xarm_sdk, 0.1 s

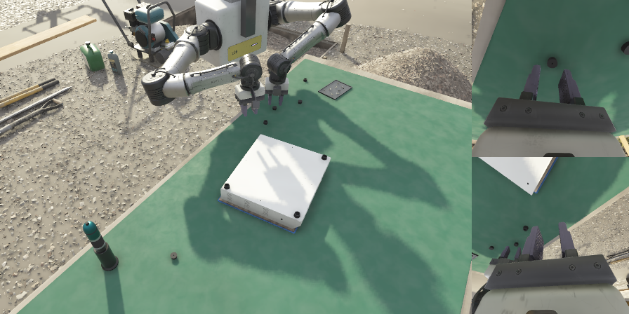R 459 -299 153, 0 0 -100, -34 -94 0, 30. L 378 -74 50, 0 -1 -100, 67 74 -1, 35. Base. Camera 1185 -961 878, -55 45 -70, 64 77 -1
right.set_servo_cartesian([458.7, -299.3, 152.9, 180.0, 0.0, -20.0])
right.set_gripper_position(269)
left.set_servo_cartesian([378.0, -74.5, 50.3, -179.6, 0.1, 138.2])
left.set_gripper_position(315)
base.move(0.0, 0.0, 0.0)

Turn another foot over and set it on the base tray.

left.set_servo_cartesian([377.9, -73.1, 37.3, -179.6, 0.1, 138.1])
